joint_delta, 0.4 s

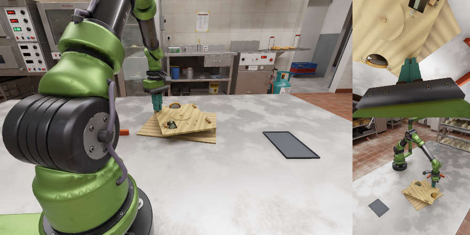R joints 16 39 12 88 -26 61 -61, 479 -60 57, 2 0 -100, -69 72 -1, 5. Camera -174 -122 314, 90 -2 -43, -3 -100 -1

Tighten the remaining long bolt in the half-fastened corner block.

R498515497509502481510495
